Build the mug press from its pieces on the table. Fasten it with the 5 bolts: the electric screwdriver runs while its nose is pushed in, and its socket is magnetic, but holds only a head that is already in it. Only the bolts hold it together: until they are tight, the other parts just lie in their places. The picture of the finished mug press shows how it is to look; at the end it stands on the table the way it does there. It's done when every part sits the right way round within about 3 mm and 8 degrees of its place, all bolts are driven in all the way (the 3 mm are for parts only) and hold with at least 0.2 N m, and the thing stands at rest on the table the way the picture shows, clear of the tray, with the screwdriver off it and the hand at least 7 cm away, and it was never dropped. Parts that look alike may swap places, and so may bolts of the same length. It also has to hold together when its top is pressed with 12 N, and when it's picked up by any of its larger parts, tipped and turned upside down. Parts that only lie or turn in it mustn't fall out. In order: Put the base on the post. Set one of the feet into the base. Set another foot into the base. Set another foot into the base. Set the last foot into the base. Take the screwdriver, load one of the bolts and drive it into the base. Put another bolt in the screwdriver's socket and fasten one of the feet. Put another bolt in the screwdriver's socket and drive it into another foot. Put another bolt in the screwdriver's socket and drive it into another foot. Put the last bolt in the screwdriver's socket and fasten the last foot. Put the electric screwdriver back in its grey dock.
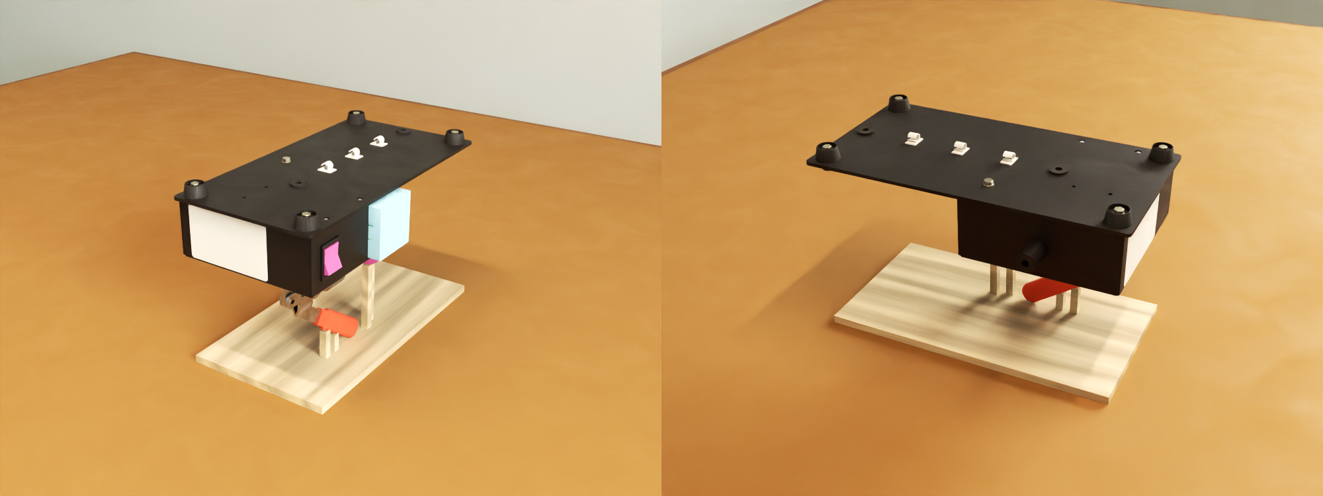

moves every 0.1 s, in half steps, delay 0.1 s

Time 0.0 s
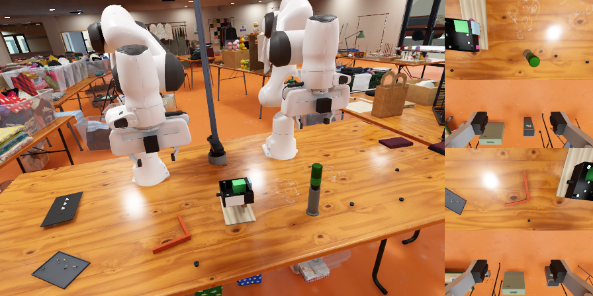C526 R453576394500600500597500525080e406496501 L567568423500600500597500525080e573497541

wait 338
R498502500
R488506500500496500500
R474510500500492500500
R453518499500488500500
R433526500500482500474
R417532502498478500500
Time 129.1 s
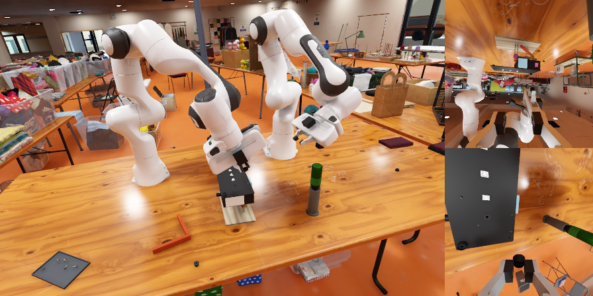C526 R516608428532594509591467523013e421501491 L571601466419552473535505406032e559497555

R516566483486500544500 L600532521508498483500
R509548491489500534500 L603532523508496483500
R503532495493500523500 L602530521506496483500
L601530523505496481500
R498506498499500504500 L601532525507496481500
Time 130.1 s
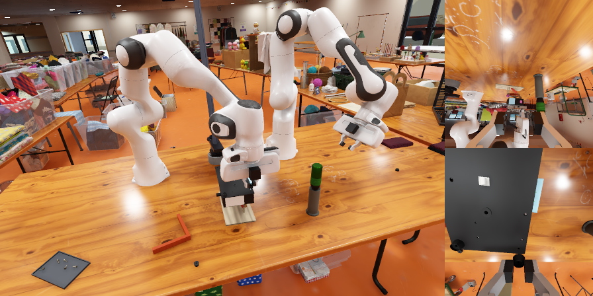C526 R519621425499600500597501524013e434509482 L625618479441577476542505410032e583497545

L602534521507496481500
L603534523509496480500
L603534525509496478500
L603536525509496478500e558520495
L603536525509498478500
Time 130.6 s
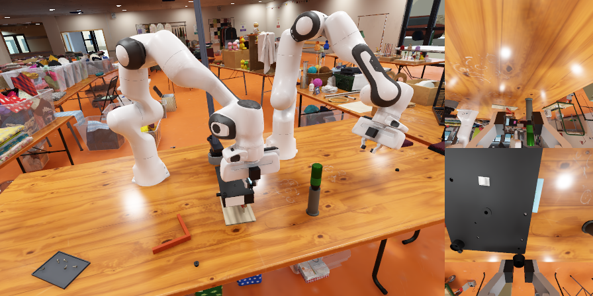C526 R519621425499600500597501524013e434509482 L652627486456588481546504411032e598500541

L603538523509498478500
L603538523509496476500
L601542523510496472500
L600542521512498470500
L592544521513500468500
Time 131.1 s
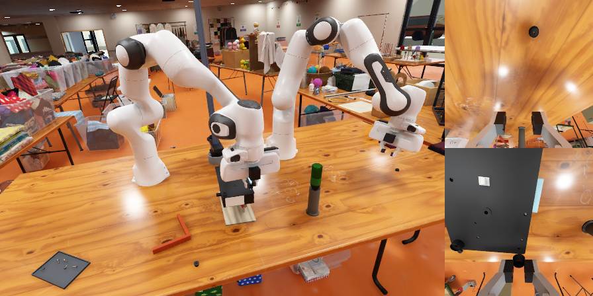C526 R519621425499600500597501524013e434509482 L679637493475596489548502413032e613507540

L582542520515500465500
L558534512514500470500
L535524507511500476500
L518514501506500485500
hold
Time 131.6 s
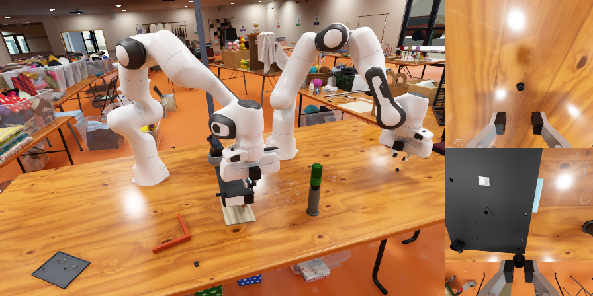C526 R519621425499600500597501524013e434509481 L695645497499600500549500413032e621513535

hold
hold
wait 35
L500502500
R500504500 L500508500
R500510500 L500518500
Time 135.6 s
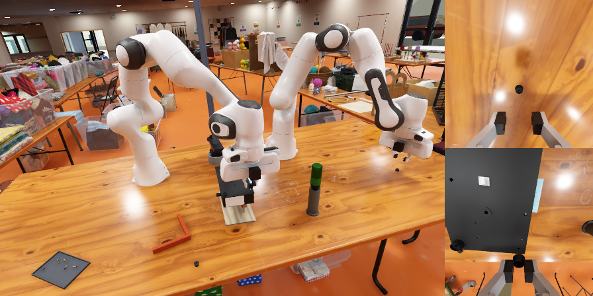C526 R519621425499600500597501524013e434509481 L695646496500600500549500413032e621514534

R498516500 L500530500
R500516500 L502538498
R500514500 L502544498
R500510502 L500540500
R498508502 L500530500
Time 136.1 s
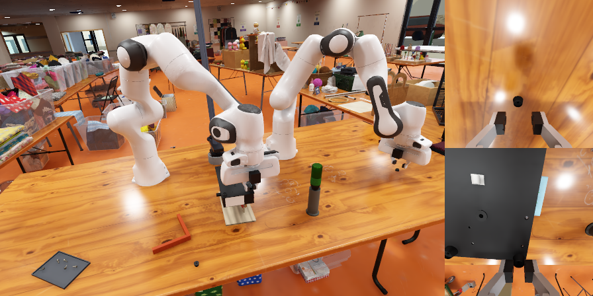C526 R519625425499600500597501524013e436510480 L695655496500600500549500413032e626518531

L500520500
L500512500
L500508500
hold
hold
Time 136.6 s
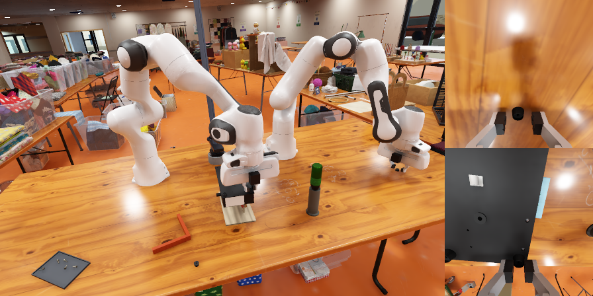C526 R518626425499600500597501524013e436510480 L696659496500600500549500413032e629522530

L498500500500500500479
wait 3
L500500500500500500496
hold
L500500500500500500496
hold
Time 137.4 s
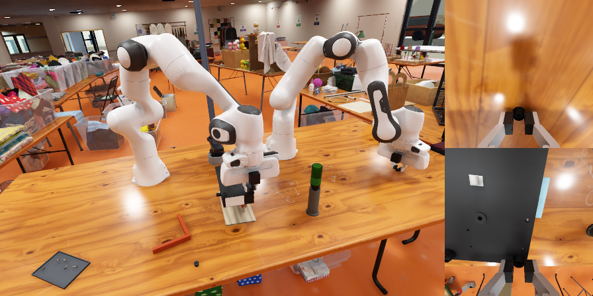C526 R518626425499600500597501524013e436510480 L695659496500600500549500413014e629522530

hold
hold
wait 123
R500500500500500500515
R500500500500500500507
hold
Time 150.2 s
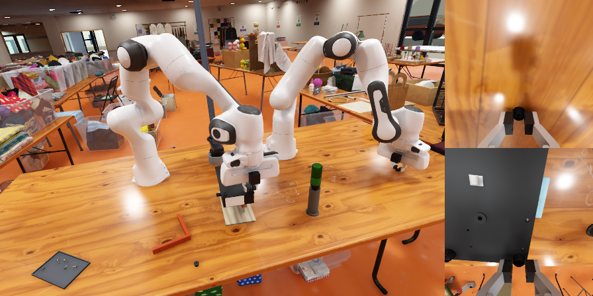C526 R518626425499600500597501524023e436510480 L695659496500600500549500413014e629522530

hold
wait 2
L500498500
R500496500 L500492500
R500490498 L500484498
R495478493 L498470488500502500500
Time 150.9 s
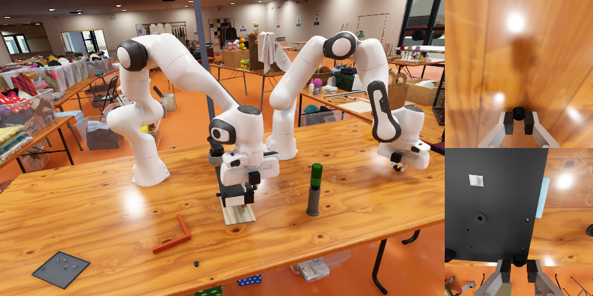C526 R518625425499600500597501524020e436510480 L695659496500600500549500413014e629521530

R485472484500498500512 L494458475
R469474470 L486444458502504500500
R453484456 L474438445
R441498442 L459436439500504500500
R436512435 L445440442500506502500
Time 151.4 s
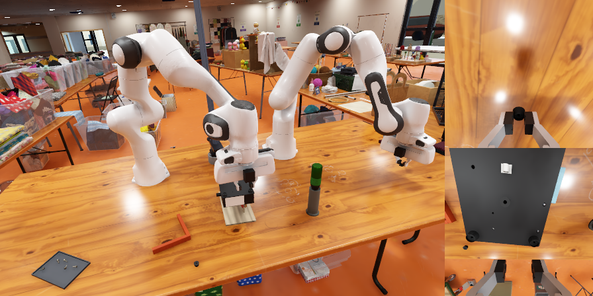C526 R512620419499600500597501525032e432508481 L692646488501600501547500412014e621515530

R433524433 L431444446
R434528435 L424446451500504500500
R434532437 L417450458500504500500
R432538437 L411456461500504502500
R434540439 L408460465500504502500
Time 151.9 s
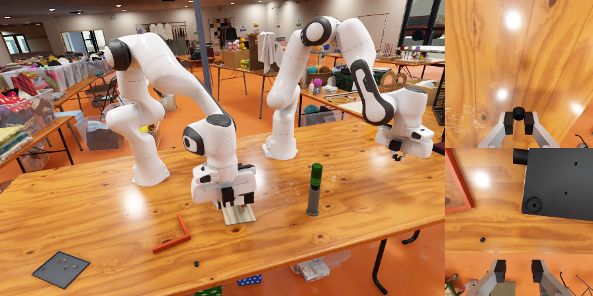C526 R495625402499600500597500525032e428510475 L674631474501600500544500410014e606505532

R436540439 L406462469
R439546440 L404464470500504502500
R443550444 L403466472500504502500
R450550453 L401468474500504500500
R460546462 L401470474
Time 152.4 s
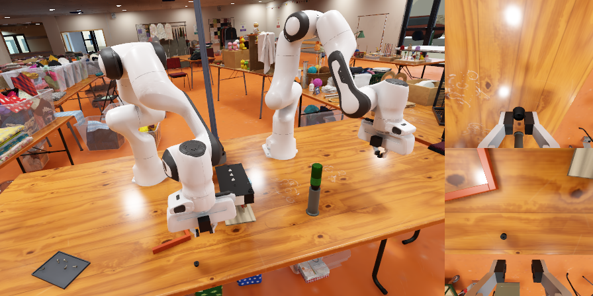C526 R478637386499600500597500525032e427516464 L649621465501600500541500409014e590499538

R474536476e507522479 L399474477500504502500
R486524486 L400474481
R497508494 L398476483500504502500
L398478483
L397480485
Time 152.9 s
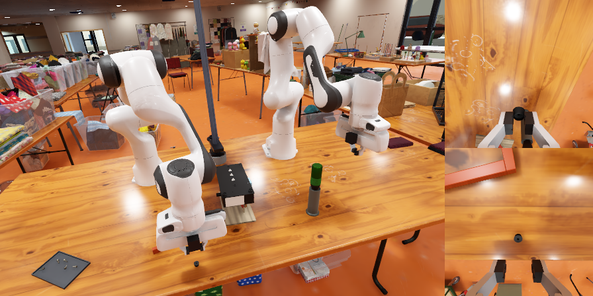C526 R472646380499600500597500525032e428521459 L622614460501600500539500408014e576496545

L395482487500504502500
L393484490
L394486492500504500500
L394486492e467502525
L394490494500504502500
